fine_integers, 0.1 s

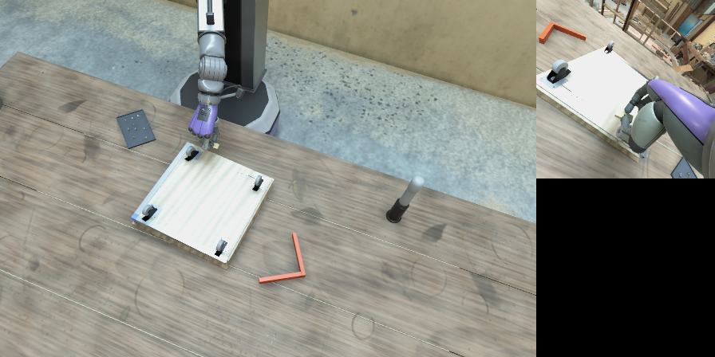R 735 314 107, 1 13 -99, 100 -1 1, 0, tips 17 37 104, 19 58 104, 7 32 73, -8 29 66, -17 31 58. Base. Camera 1391 686 1107, -51 -14 -85, -35 93 5
73537,31373,10748,-21660,-21529,-1572,0,1700,3656,10421,1897,5758,10369,685,3224,7317,-782,2943,6605,-1667,3090,5832,0,0,0

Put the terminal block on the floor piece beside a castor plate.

74449,35995,9224,-21942,-21057,-1781,0,1642,3852,10215,1937,5303,10130,677,3219,7298,-810,2976,6459,-1650,3100,5973,-12,-10,0
